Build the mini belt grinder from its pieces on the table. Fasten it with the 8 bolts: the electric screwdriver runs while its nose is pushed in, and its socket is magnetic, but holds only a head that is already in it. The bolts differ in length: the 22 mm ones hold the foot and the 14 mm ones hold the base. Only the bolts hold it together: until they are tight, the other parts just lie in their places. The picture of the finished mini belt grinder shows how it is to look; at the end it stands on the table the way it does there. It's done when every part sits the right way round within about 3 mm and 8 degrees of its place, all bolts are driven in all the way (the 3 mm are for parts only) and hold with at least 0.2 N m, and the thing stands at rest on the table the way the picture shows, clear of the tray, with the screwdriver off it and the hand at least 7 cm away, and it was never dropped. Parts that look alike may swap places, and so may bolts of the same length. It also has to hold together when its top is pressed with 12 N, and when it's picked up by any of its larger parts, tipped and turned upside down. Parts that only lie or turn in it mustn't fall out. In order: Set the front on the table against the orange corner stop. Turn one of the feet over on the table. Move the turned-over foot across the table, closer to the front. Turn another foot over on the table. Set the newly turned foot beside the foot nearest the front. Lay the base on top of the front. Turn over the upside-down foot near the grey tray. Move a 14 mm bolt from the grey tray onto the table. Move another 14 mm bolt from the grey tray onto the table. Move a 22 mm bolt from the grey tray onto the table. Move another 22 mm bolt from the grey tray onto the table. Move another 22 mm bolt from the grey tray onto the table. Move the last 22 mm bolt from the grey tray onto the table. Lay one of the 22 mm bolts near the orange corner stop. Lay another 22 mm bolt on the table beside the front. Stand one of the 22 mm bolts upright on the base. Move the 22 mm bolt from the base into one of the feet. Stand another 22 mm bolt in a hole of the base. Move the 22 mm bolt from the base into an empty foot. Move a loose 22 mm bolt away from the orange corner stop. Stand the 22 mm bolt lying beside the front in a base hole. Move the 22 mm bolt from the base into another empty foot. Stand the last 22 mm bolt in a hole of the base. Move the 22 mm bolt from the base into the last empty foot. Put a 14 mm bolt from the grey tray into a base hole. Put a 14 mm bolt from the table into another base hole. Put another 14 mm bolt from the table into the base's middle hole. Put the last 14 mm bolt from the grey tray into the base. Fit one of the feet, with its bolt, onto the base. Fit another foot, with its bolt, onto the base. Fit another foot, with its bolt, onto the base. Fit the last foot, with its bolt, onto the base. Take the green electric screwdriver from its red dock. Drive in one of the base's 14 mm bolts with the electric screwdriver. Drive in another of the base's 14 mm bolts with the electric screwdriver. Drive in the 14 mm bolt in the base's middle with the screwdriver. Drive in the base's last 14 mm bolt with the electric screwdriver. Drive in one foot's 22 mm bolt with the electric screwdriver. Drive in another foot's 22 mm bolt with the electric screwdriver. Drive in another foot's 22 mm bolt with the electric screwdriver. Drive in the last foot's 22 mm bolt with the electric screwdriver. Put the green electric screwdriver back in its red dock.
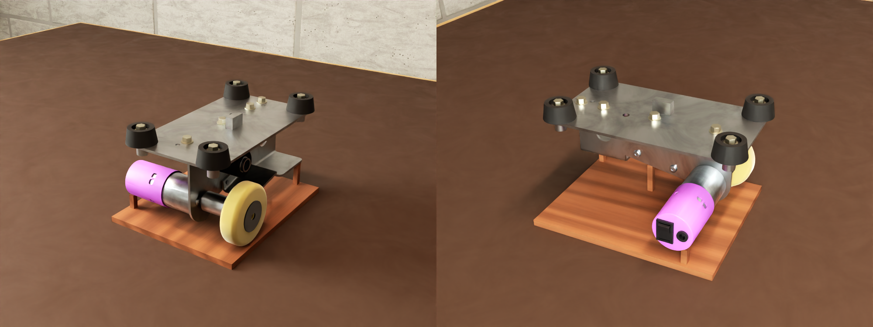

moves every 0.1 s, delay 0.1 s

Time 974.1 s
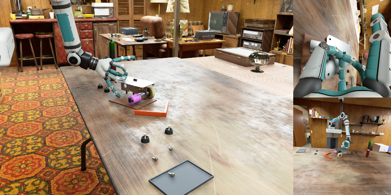C520 R476583543593538504518467407004t500490631i599468640m504505631r492510632l400468639e404464506

hold
hold
hold
hold
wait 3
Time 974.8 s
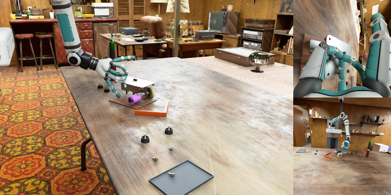C520 R476583543593538504518467407004t500490631i599468640m504505631r492510632l400468639e405464506

Rr501499500
hold
Rt500499500m500501500r500501500
Rm501501500
Rt500498500r499501499
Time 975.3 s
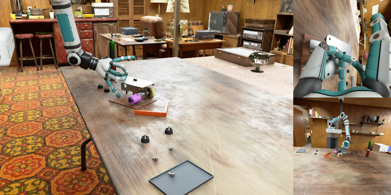C520 R476583543593538504518467407004t500489631i599468640m505505631r492511632l400468639e405464506

Rm501502500r499501500
hold
R499497499t500496500i501500499m503504500r498503500l499500499
R499495500t500495501i507498495m505508501r497504501l495498497
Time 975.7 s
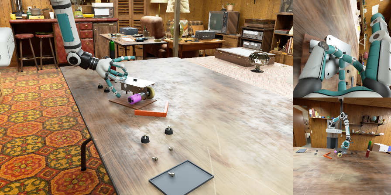C520 R476583543593538504518467407008t500488632i599468640m506506631r491512632l400468639e405464506

Rt500495501i510497493r498503501l491497493
Ri510496492l491497493
Ri507497494l493498494
Rl493498494
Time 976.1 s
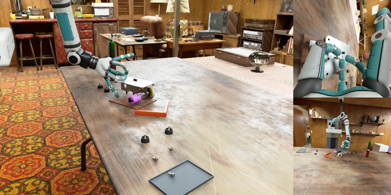C520 R476582543593537504518467407020t500482633i608465633m510514632r489515633l394466635e404463506

Ri503499498l492497493
Rl492497493
Rl491497492
R499500498l493497493
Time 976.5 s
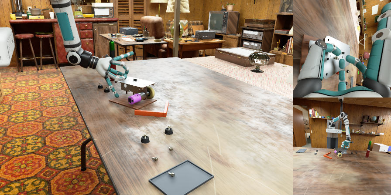C520 R476581544593537504518467407021t500482632i613463629m511514632r489515633l392465633e404463506

Ri501500499l491497491
Rl491497490
Rl489496488
Ri502499498l488496487
Rl491497490
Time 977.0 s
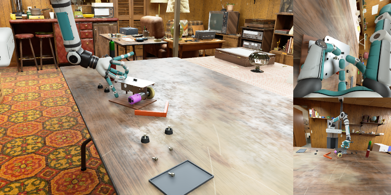C520 R476581543593537504518468407021t500482632i611464631m511514632r489515633l390464632e404462506

Rl491497490
Ri501500499
Rl491497490
Rl490496489
hold
Rl490496488
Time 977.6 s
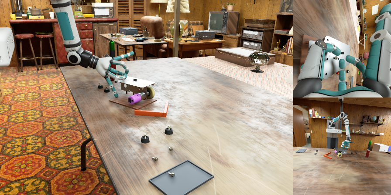C520 R476581544593538504518468407021t500482632i611464631m511514632r489515633l389464631e404462506

Ri502499498
hold
Rl490496488
Ri501500499
Rl490496487
Rl490496487
Rl489496486
Rl489496486
Rl489496486
Rl489496485
Rl489496485
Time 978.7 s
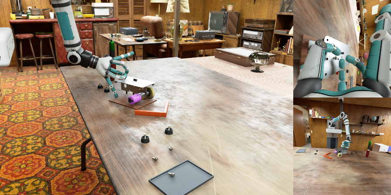C520 R476581543593538504518467407021t500482632i611464631m511514632r489515633l388464630e404462505

Rl489496485
Rl488496484
Rl488496483
Rl488496483
Rl491497487
Rl491497487
Rl491497487
R497500498l491497487
R495494497l491497487
R489487497l491497487
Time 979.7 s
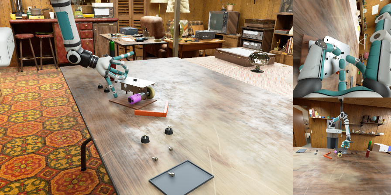C520 R475580543592538504518467407021t500482632i611464631m511514632r489515633l385463627e404462505

R480481497501501499500l497499496
R477476493507505500500r501500500l503501503
R484472486517513502500i502499498l505501505
R493470479526520504500l503501503
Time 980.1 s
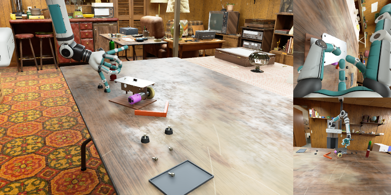C520 R468572541593538503513475404020t500482632i611464631m511514632r489515633l385463627e399455504

R500471474532525505500
R504474470535528504500i501500499
R507481467535530503500
R508488466534532502500l498499498
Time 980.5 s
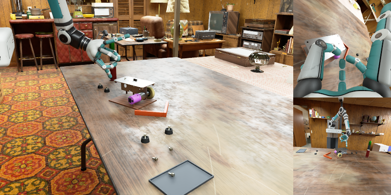C520 R468561530588546489477522405020t500482632i612463630m511514632r490515633l389464631e398441495

R507491465532533502500
R506494464531534501500l496499497
R507497464530535499500l497499497
R508499465529535497500l498500498
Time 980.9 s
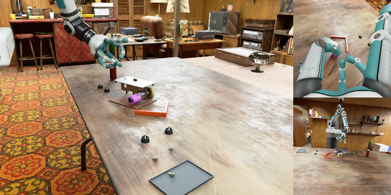C520 R471559514577558473438558447020t500482632i611464631m511514632r490515633l388464630e401434487

R509498464529536496500
R509498463528537495500
R509498462526538494500
R508498463525538494500
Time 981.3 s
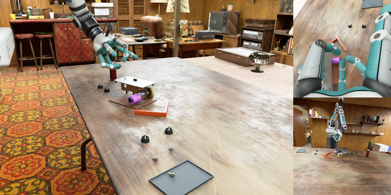C520 R475559499563568462431571513020t500482632i611464631m511514632r490515633l387464629e406429479

R508498464524538493500
R508497465523539492500
R508498465522539491500
R509498465521540491500
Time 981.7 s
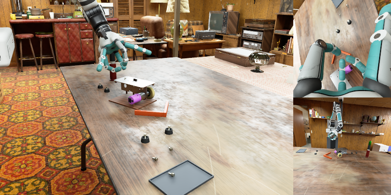C520 R478558484547577457463562570020t500482632i611464631m511514632r490515633l387464629e411426470

R508499466520540491500
R508498468519540490500
R508498467517541490500
R507499466516542490500
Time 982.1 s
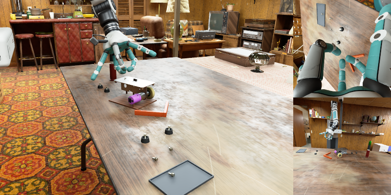C520 R482558470532585457521538590020t500482632i611464631m511514632r490515633l387464629e415423461

R506500466516542489500
R505501466515542489500
R505502467514542490500
R506504468513542490500
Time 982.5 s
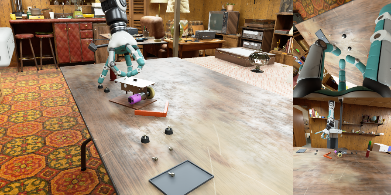C520 R484559458521590461571514569020t500482632i611464631m511514632r490515633l387464629e418421452

R506507470512543490500
R506509471511543491500
R506511472511544491500
R506516473510544492500
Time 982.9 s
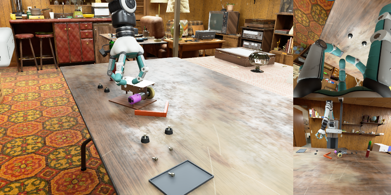C520 R487563444509595469600492505020t500482632i611464631m511514632r490515633l387464629e422422445

R506521475509544493500
R506524475508544493500
R507524475507545494500
R506524475507545494500
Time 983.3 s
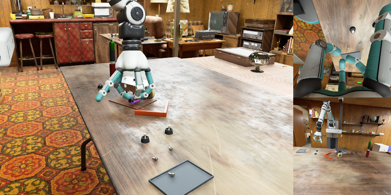C520 R490572434502598478579485441020t500482632i611464631m511514632r490515633l387464629e430426439

R504525475507545494500
R503526475506545495500
R504526476505545495500
R504525476505545495500
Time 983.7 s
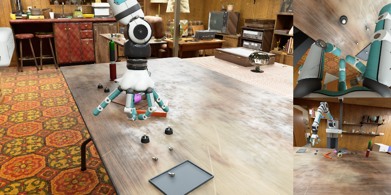C520 R492584423497599488523489403020t500482632i611464631m511514632r490515633l387464629e439434431

R504524476505545496500
R504523478504543497500
R503521481503538497500
R502517484503531497500
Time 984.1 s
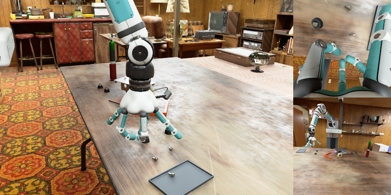C520 R495594414497600497458496409020t500482632i611464631m511514632r490515633l387464629e446442422

R500512488502522498500
R501507492501514498500
hold
hold
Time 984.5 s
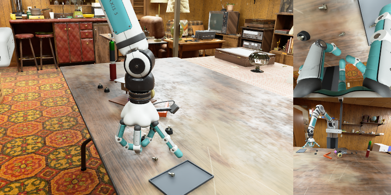C520 R496599410499600500433500425020t500482632i611464631m511514632r490515633l387464629e448447417

hold
hold
R499499500500500500500
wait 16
R502501500
R506504500
